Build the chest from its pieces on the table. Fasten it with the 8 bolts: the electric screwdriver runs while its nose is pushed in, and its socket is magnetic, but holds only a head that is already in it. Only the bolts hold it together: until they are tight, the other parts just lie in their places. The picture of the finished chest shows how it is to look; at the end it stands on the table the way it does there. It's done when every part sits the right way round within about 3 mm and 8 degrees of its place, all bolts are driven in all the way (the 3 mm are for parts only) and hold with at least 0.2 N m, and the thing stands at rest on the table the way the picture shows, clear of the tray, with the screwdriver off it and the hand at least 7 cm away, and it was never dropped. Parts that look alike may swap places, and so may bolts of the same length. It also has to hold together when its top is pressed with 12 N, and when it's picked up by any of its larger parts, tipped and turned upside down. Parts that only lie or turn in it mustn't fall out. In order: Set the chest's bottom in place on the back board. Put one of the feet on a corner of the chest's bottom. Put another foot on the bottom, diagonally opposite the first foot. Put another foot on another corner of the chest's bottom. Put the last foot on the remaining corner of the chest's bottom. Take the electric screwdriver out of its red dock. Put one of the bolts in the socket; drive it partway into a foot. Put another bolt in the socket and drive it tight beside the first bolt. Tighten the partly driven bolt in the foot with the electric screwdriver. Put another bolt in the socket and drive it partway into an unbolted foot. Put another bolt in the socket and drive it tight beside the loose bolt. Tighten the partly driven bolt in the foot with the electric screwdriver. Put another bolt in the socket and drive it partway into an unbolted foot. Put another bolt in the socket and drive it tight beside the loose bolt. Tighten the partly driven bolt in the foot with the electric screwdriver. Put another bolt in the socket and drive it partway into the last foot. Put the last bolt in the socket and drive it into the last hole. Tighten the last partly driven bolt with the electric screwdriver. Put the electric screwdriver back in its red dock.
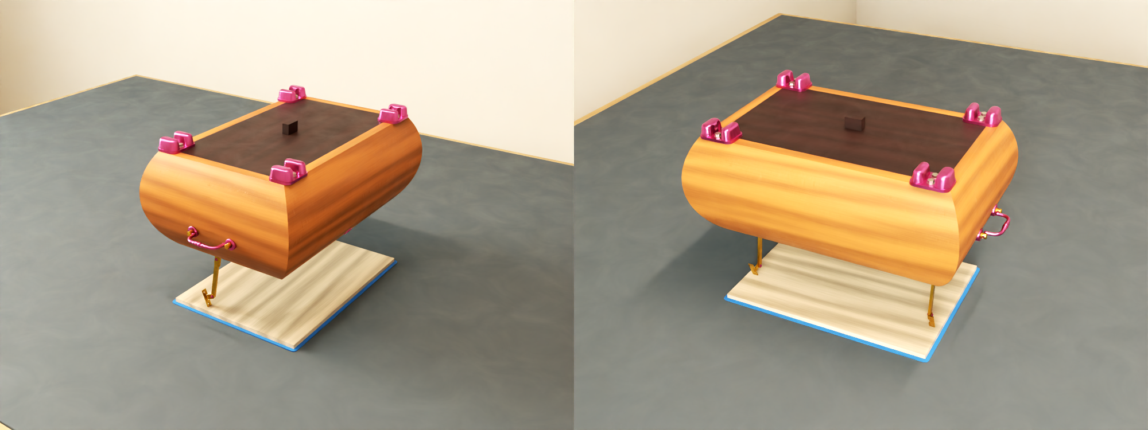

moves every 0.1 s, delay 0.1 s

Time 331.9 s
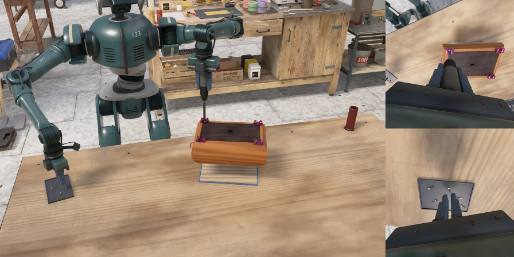C531 R365737543500600500566500424008e323654599 L506660588499600500593501464032e539621655

hold
Le502540488
L501506500
hold
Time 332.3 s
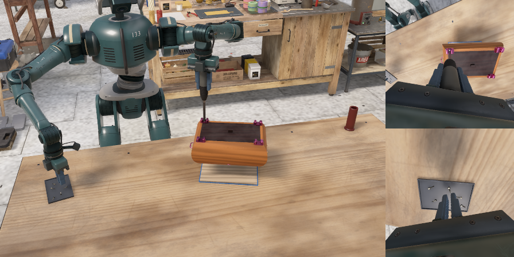C531 R365737543500600500566500424008e323653599 L506660588500600500593500464032e539625653

hold
hold
hold
L501506500
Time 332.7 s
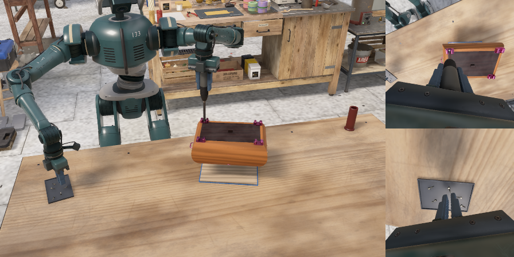C531 R365737543500600500566500424008e323653599 L506660588499600500593501464032e540631652

hold
L501507500
hold
hold
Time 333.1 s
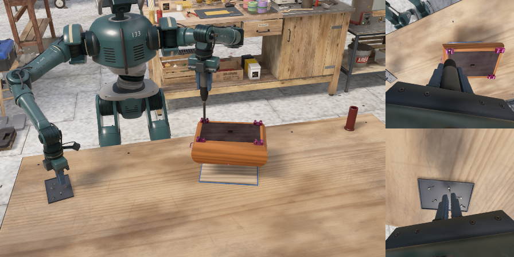C531 R365737543500600500566500424008e323653599 L506661588499600500593501464032e540631652

hold
hold
hold
hold
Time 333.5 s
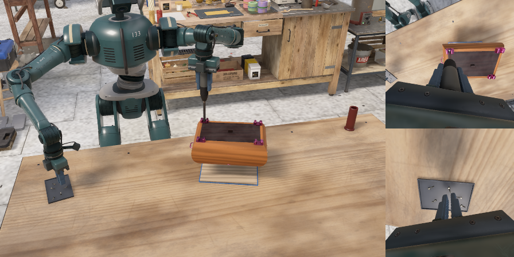C531 R365737543500600500566500424008e323653599 L506661588499600500593501464032e540631652

hold
hold
hold
L501507500
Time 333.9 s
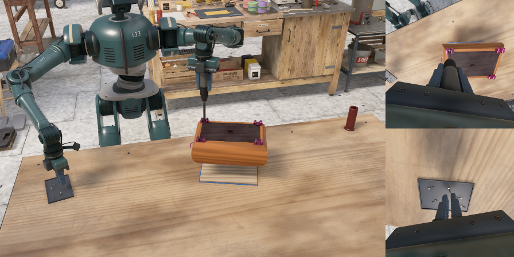C531 R365737543500600500566500424008e323653599 L506661588499600500593501464032e540631652

hold
hold
R501504500
R501510500
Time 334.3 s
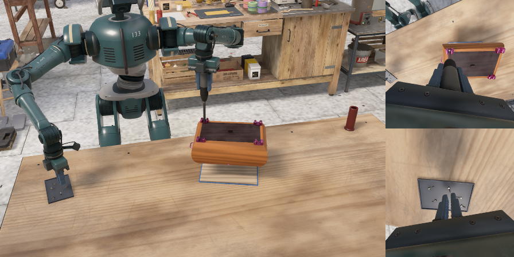C531 R365737543500600500566500424008e323653599 L506661588499600500593501464032e540631652

R501515499
R501515499
R501512500
R500508500
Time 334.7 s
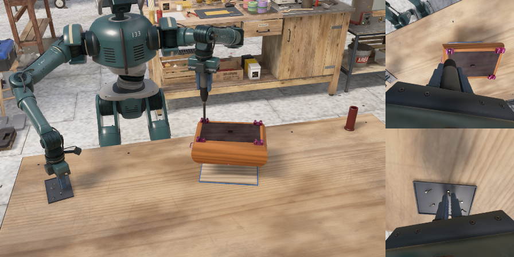C531 R365743543500600500566500424008e325656599 L506661588499600500593501464032e540631652

R500506500
hold
R501502500 L501506500
R501501500500500500492 L501507501
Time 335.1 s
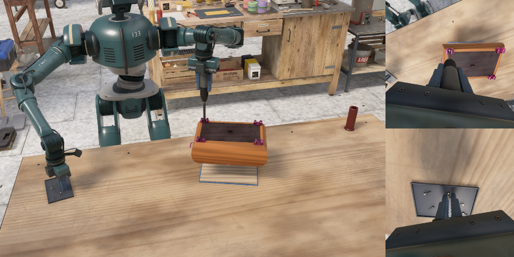C531 R365745543500600500566500424008e326657599 L506661588499600500593501464032e540631652

hold
R500501500
hold
hold
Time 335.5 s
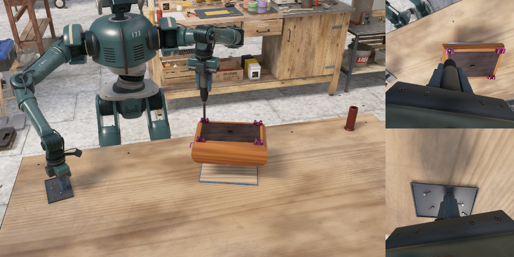C531 R366745543500600500566500425002e326657599 L506661588499600500593501464032e540631652

hold
hold
hold
hold
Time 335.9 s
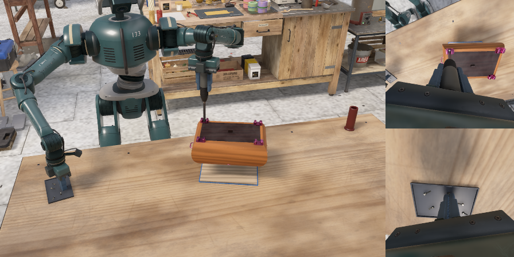C531 R365745543500600500566500424002e326657599 L506661588499600500593501464032e540631652

hold
hold
hold
hold
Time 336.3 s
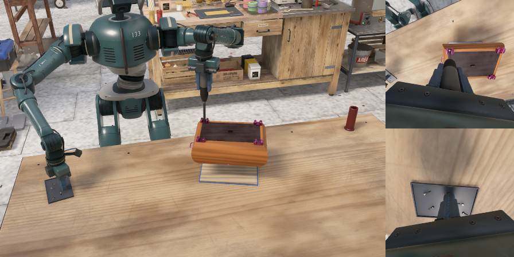C531 R365745543500600500566500424002e326657599 L506661588499600500593501464032e540631652

hold
hold
L501505500
L501500500
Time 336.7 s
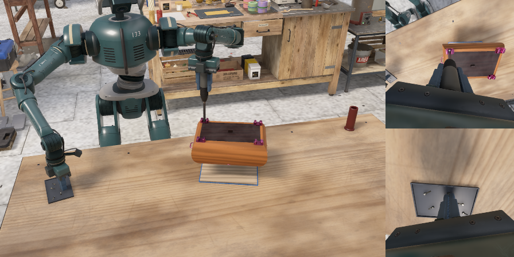C531 R365745543500600500566500424002e326657599 L506661588499600500593501464032e540631652

L501494501e499492501
Re501497499 L501489503e499486503
L501486506e500485505
L500490507
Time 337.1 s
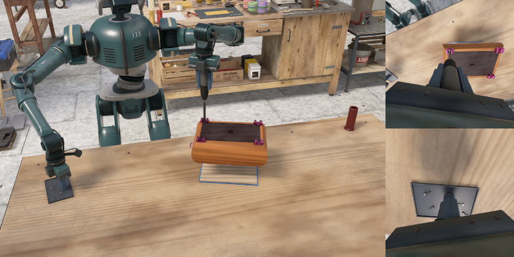C531 R365745543500600500565500424002e326657598 L507658589499600501593501464032e540629652

L500500505e502495506
hold
L500501501
hold
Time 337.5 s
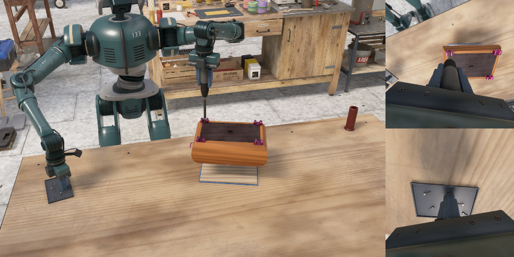C531 R365745543500600500565500424002e326657598 L507658591499600501593501464032e540626654

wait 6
L500501500
L500504500
L500506500
L501507500
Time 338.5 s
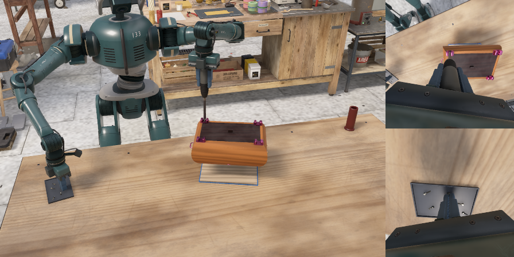C531 R365745543500600500566500424002e326657598 L507659591499600501593501464032e540626655

L501508500
hold
hold
L501505500
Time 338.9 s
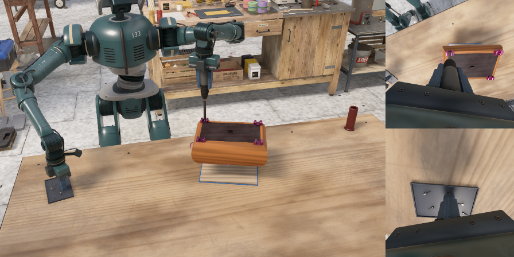C531 R365745543500600500566500424002e326657598 L507660591499600500593501464032e541627655

L501506500
hold
L501506501
hold
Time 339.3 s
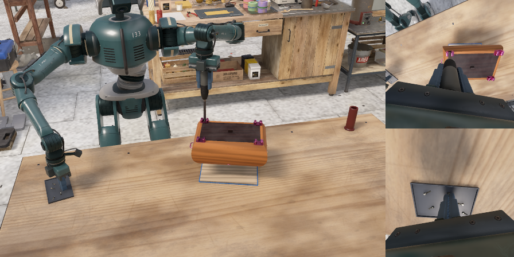C531 R365745543500600500566500424002e326657598 L507660591499600500593501464032e541627655

hold
L500505500
hold
hold
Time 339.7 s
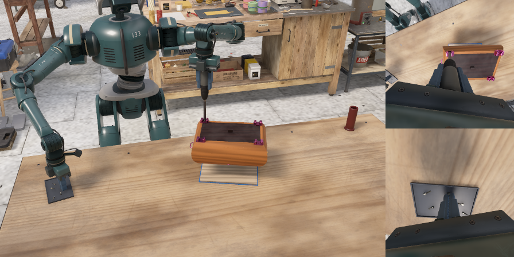C531 R365745543500600500566500424002e326657598 L507661591499600500593501464032e541627655

L501505500
L501506500e500527492
hold
L501507500
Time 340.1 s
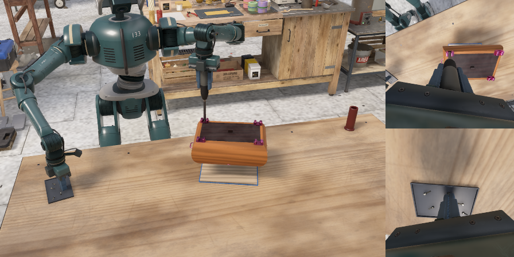C531 R365745543500600500566500424002e326657598 L506660591500600500593501464032e541631654

hold
hold
L501506500
L501507500
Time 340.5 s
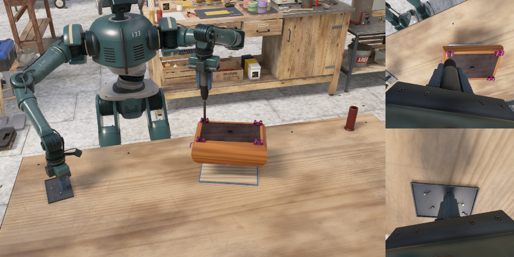C531 R365745543500600500566500424002e326657598 L507661591499600500593501464032e541633653

hold
hold
hold
hold
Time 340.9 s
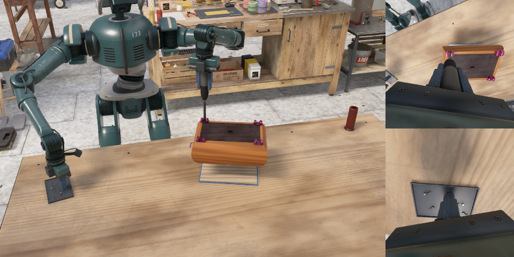C531 R365745543500600500566500424002e326657598 L507661591499600500593501464032e541634653

R501498500 L501507500
R502490501
R509482503501501497500
R524479509503503491500
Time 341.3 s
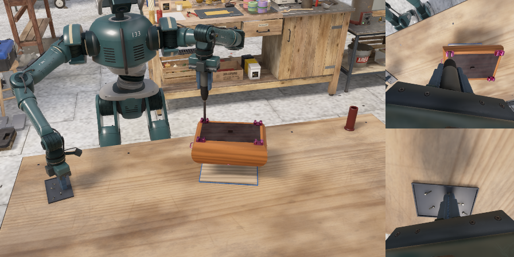C531 R366743543500600500566500424002e325656598 L507661591499600500593501464032e541634653

R538479516505505486500
R546479519505505484500 L501507500
R547478520506505483500
R548479522507505483500
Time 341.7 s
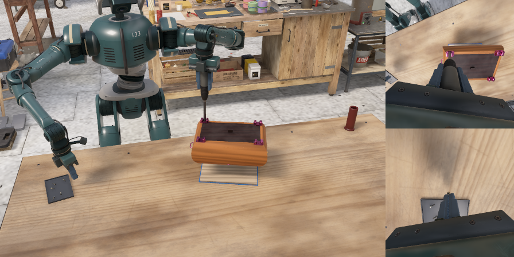C531 R380734549517598504560493421002e323654599 L507661591499600500594501465032e541634653

R550479523507505483500
R551479522507505483500
R550479522507505483500
R549479521508505483500e504506499
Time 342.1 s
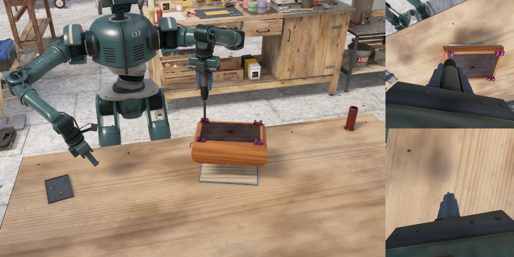C531 R400725559541590511552487415002e322656600 L507661591499600500593501464032e541634653

R548478520508505483500
R548478520508504483500
R549478521508504483500
R548478522509504483500
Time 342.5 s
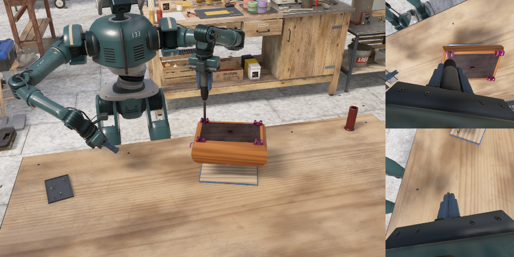C531 R420716568563576517542486411002e325659599 L507661591499600500593501464032e541634653

R548478522509503483500
R547476523509503484500
R547475523509503484500e517514498
R548475521510503483500
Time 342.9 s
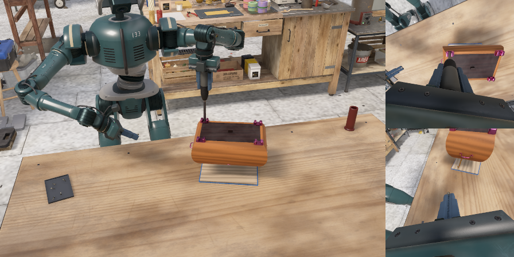C531 R440706577580556523535488407002e330665599 L507661591499600500593501464032e541634653

R547477520510502483500
R547477520510502484500
R545477520509502485500
R543478519509502485500
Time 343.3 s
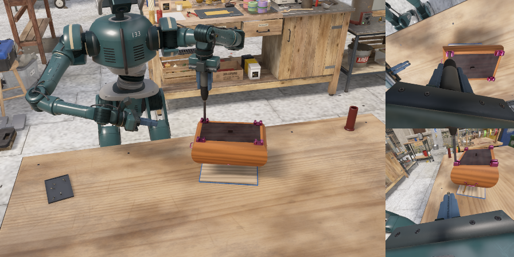C531 R460696587591532526530494405002e340674599 L507661591499600500593501464032e541634653

R537481515508501487500
R526487511506501491500
R515492506503501494500
R507497502502500497500
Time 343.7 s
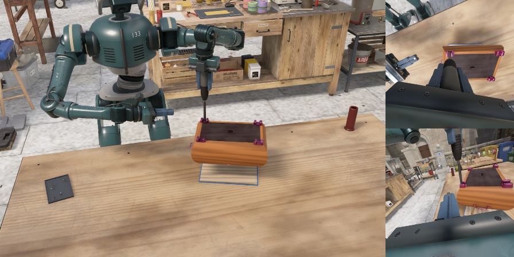C531 R476688594595512527527500404002e351682602 L507661591499600500593501464032e541634653

R504499501
R503500501
R502500501500500499500
hold
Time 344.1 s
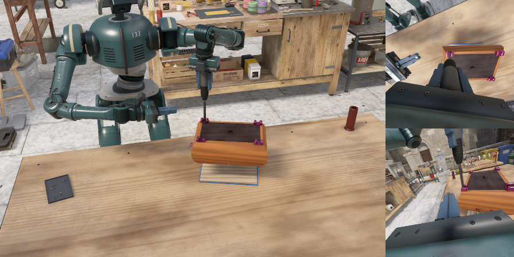C531 R478687595596509527527501404002e353684602 L507661591499600500593501464032e541634653

hold
R501500499
hold
hold
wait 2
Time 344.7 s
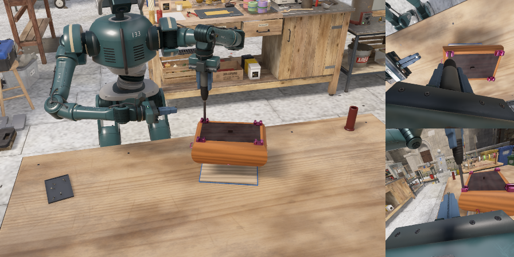C531 R478687595596508527527501404002e354684603 L507661591499600500593501464032e541634653

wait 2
L501504500
L500499500
L500491500e499490500
R500500500 L500483500e498482500
L494472502e495475499
